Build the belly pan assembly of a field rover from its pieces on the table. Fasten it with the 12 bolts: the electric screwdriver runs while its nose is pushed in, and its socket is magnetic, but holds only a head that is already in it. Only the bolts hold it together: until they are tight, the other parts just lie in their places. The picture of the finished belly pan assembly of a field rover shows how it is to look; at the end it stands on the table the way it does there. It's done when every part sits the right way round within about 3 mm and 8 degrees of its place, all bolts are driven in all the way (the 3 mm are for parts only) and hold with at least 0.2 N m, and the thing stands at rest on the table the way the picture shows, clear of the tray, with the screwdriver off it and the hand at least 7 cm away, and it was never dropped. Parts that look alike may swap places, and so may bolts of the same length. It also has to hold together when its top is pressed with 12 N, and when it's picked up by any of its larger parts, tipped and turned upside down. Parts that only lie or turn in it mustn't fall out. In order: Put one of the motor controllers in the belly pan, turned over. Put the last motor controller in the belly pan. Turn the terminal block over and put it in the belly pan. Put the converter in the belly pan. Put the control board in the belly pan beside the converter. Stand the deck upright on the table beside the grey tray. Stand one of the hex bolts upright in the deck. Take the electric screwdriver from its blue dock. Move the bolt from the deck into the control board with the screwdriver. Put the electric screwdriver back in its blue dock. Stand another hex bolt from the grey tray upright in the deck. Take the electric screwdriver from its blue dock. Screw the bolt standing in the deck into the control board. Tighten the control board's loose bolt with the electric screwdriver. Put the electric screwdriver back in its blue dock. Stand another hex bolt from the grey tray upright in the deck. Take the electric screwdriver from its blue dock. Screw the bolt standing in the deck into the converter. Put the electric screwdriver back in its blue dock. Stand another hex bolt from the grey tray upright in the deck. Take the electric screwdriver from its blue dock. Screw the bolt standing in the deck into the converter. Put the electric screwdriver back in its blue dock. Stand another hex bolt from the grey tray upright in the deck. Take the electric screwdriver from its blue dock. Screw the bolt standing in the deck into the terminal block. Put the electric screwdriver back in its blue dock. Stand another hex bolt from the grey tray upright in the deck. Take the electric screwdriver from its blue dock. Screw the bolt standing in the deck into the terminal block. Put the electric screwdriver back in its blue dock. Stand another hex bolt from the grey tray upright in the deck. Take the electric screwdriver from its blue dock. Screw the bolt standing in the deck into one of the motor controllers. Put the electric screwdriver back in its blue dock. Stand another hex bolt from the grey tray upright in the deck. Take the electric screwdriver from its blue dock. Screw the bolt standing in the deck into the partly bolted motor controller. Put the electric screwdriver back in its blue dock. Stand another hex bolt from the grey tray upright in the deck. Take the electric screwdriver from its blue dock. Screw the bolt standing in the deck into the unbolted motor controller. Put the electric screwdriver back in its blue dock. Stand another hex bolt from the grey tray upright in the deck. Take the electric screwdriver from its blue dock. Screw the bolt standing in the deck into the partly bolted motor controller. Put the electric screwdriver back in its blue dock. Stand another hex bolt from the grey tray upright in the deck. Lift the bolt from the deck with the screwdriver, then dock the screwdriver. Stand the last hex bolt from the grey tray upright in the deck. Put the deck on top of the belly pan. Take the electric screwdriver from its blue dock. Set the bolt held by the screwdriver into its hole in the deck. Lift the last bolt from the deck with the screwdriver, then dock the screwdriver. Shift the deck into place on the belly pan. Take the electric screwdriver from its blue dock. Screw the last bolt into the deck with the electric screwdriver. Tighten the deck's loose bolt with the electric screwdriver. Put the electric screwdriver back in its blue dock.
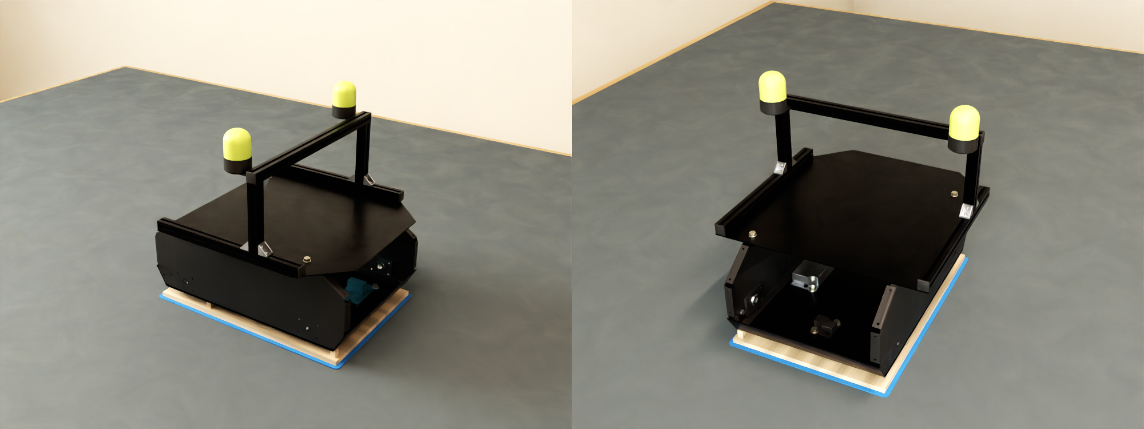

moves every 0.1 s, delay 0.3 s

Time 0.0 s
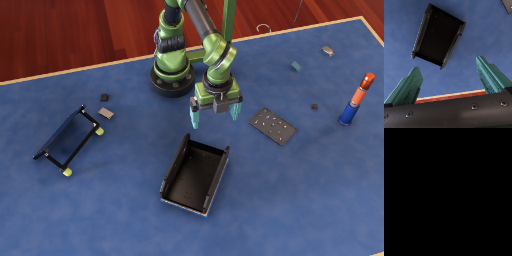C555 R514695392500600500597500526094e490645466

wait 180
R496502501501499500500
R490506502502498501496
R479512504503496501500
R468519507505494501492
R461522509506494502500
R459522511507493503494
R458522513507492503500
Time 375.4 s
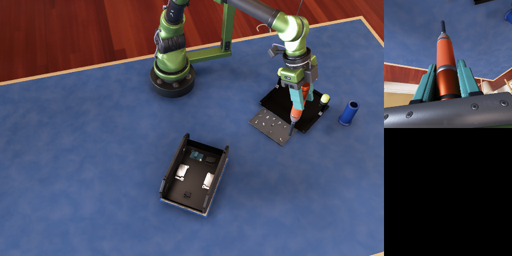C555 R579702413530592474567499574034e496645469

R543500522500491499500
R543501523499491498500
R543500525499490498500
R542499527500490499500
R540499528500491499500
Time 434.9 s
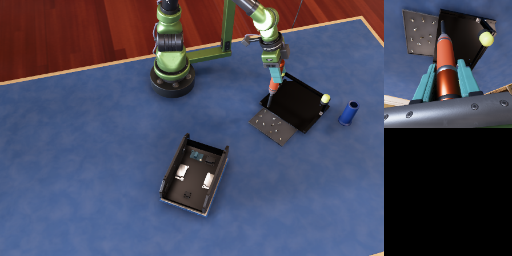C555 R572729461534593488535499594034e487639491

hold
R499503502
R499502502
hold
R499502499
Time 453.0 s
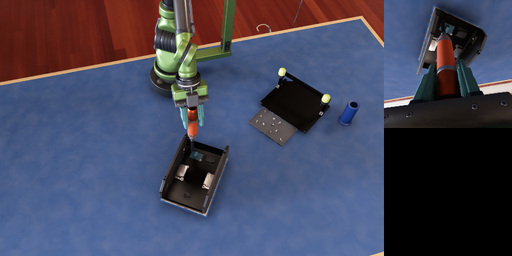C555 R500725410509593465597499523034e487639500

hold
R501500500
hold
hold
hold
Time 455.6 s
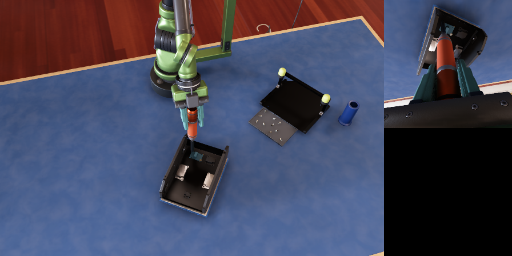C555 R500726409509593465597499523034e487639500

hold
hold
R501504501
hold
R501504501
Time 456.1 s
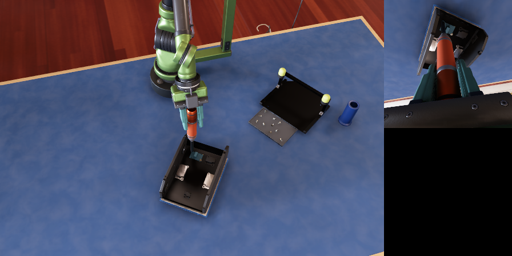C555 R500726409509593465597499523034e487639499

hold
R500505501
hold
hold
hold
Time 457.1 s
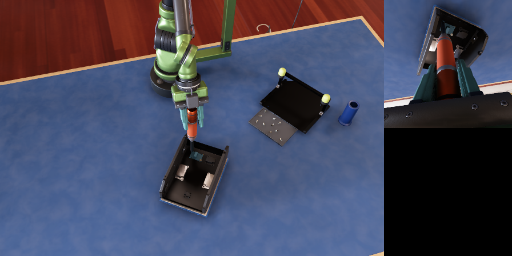C555 R500726409509593465597499523034e487639499

hold
hold
hold
hold
hold
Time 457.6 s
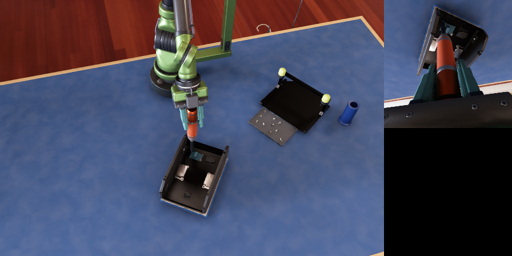C555 R500726409509593465597499523034e487639499

hold
hold
hold
hold
hold
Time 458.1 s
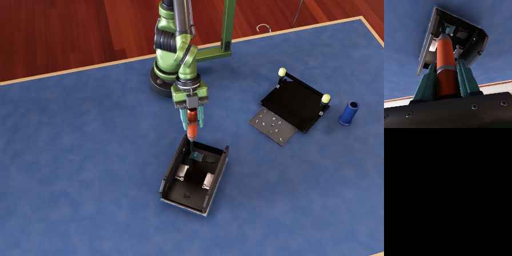C555 R500726409509593465597499523034e487639499

hold
hold
hold
hold
R500502501
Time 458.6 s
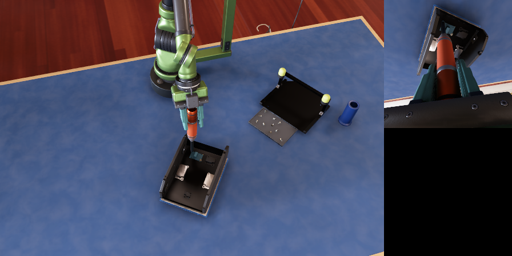C555 R500726409509593465597499523034e487639499

R501499501
hold
R500503500
R500505500
hold
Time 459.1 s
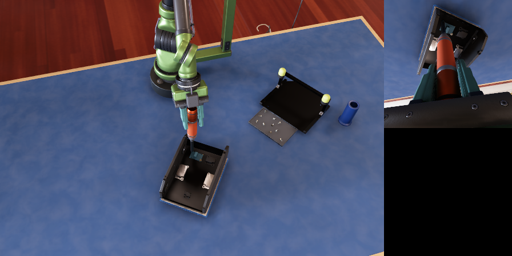C555 R500726409509593465597499523034e487639500

R500504500
hold
hold
hold
R501504501
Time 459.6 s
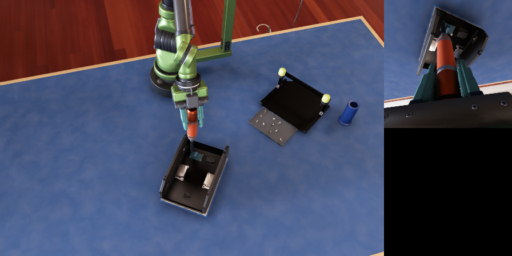C555 R500726409509593465597499523034e487639499

hold
hold
hold
hold
hold
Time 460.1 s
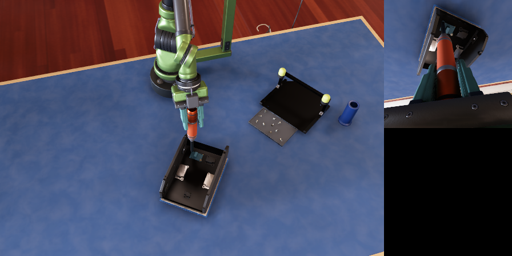C555 R500726409509593465597499523034e487639499

hold
R500504500
hold
R501504500
R501505500
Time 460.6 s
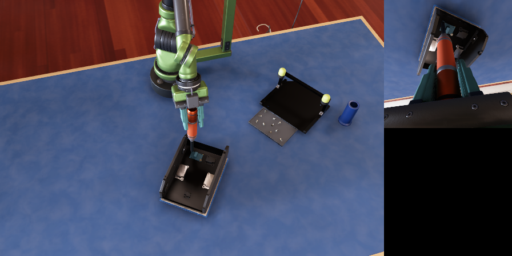C555 R500726409509593465597499523034e487639499

hold
R501505501
hold
hold
hold
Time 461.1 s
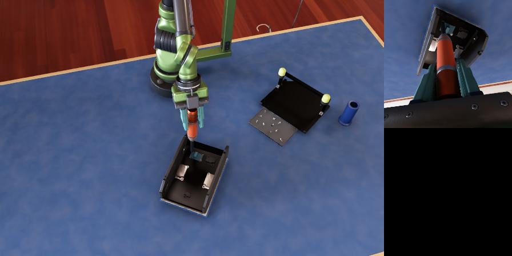C555 R500726409509593465597499523034e486639499

hold
hold
hold
hold
hold
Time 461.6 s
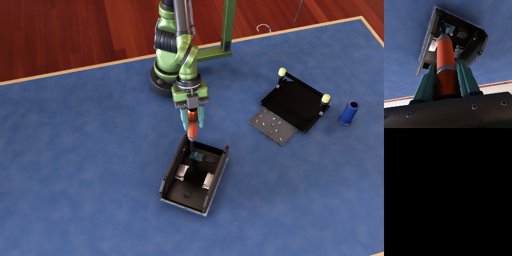C555 R500726409509593465597500523034e487639499

hold
hold
hold
hold
hold
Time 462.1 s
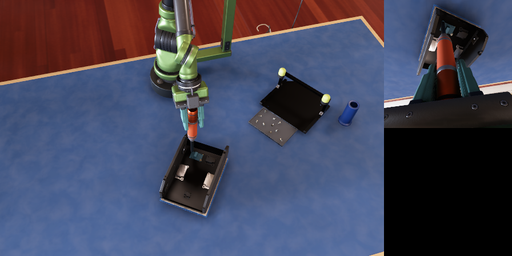C555 R501726409509593465597500523034e487639499

hold
hold
hold
hold
hold
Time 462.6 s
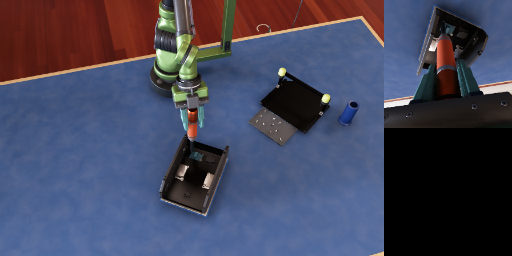C555 R500726409509593465597500523034e487639499

hold
hold
hold
R500503501
R500499501
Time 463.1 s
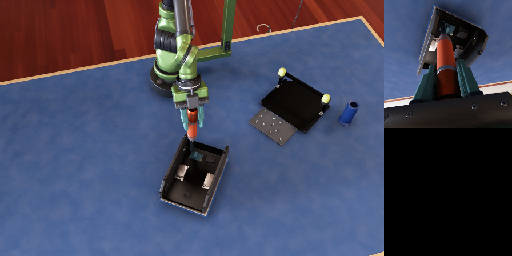C555 R500726409509593465597500523034e487639499

hold
R501504501
R501505501
R501504500
hold
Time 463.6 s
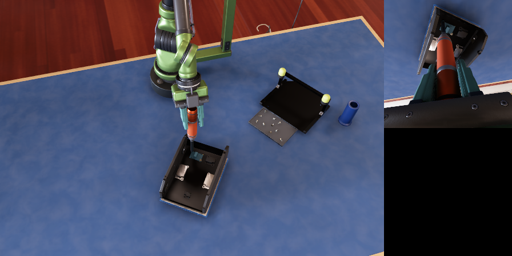C555 R500726409509593465597499523034e487639500

hold
hold
R501504500
hold
R501504501
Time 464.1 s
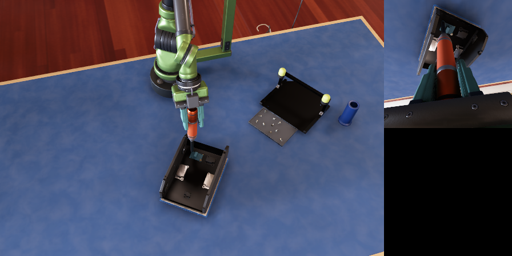C555 R500726409509593465597500523034e487639499

hold
R501504502
R500504502
hold
R500504501
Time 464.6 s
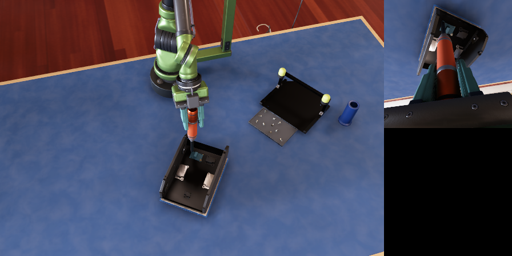C555 R501726409508593465597500523034e487639499

R500504500
hold
R501504500
hold
hold
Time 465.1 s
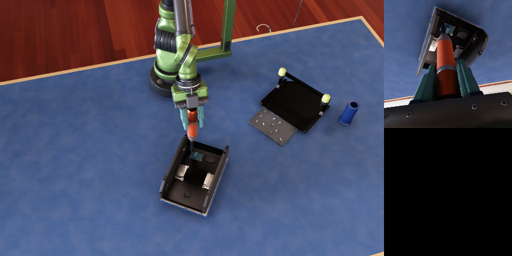C555 R500726409509593465597499523034e487639499

R501504501
hold
R501505501
R500505501
hold
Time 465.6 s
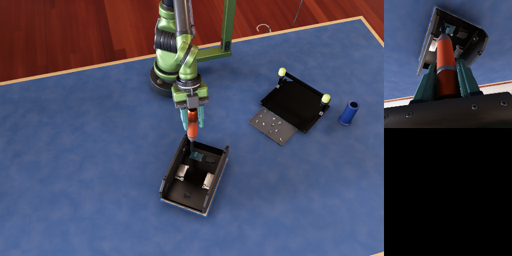C555 R500726409508593465597500523034e487639499

hold
hold
hold
hold
hold
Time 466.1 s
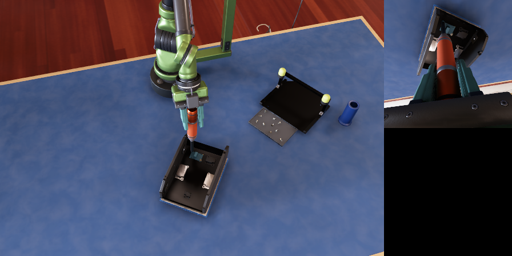C555 R500726409509593465597499523034e487639499

hold
hold
hold
hold
hold
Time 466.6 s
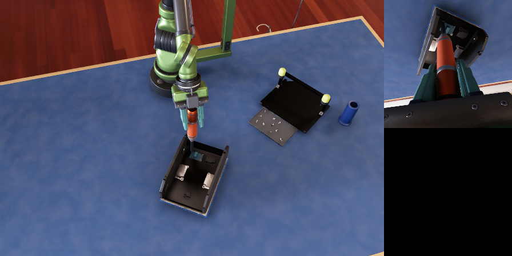C555 R500726409509593465597499523034e487639499

hold
hold
hold
hold
hold
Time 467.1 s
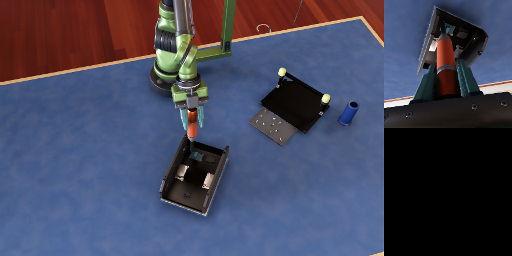C555 R500726409509593465597499523034e487639499

hold
hold
hold
hold
hold
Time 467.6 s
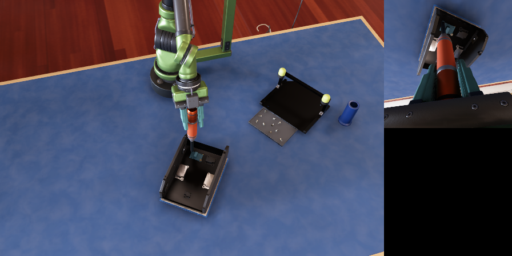C555 R500726409509593465597499523034e487639499

hold
R501504501
R500501501
R500499500
R500502500
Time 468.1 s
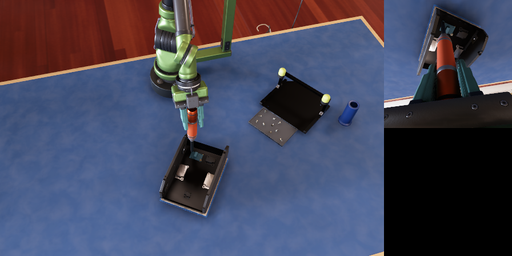C555 R500726409509593465597499523034e487639499

R500505500
hold
hold
hold
hold
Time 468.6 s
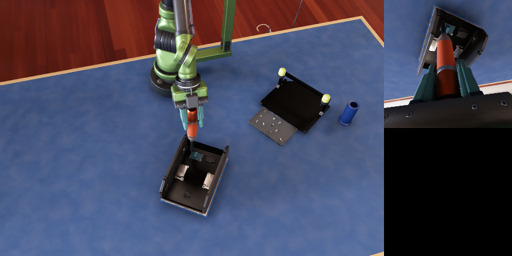C555 R500726409509593465597499523034e487639499

R501504500
hold
R501503501
hold
R501504501
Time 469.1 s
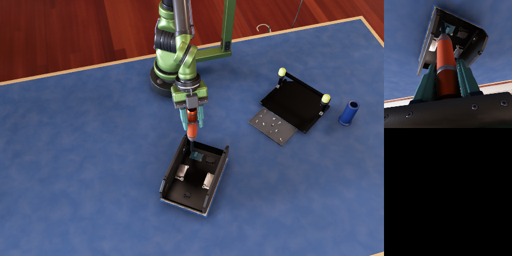C555 R500726409509593465597499523034e486639499

hold
R500504501
hold
hold
R500504500
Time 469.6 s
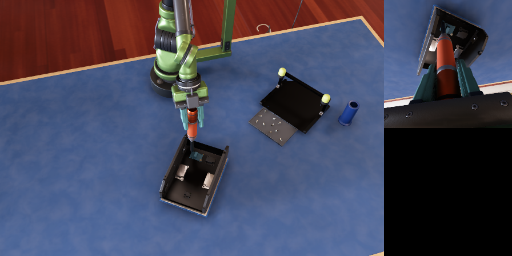C555 R500726409509593465597499523034e487639499

hold
R501504500
hold
hold
hold
